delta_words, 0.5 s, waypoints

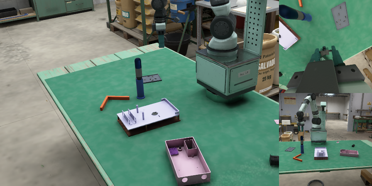R 74 584 1673, 0 100 0, 3 0 100, 41. Camera 854, -4 46 89, 100 8 0

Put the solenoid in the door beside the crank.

R left 36 up 23 near 38 ccw 38 close 5
